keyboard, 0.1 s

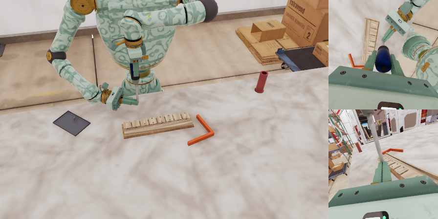R -128 865 962, 98 5 -20, -21 1 -98, 1. L -118 687 960, -2 100 -1, -23 0 97, 37. Base. Camera 1711, 0 69 73, 100 0 0

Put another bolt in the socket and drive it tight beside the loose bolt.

L> x10
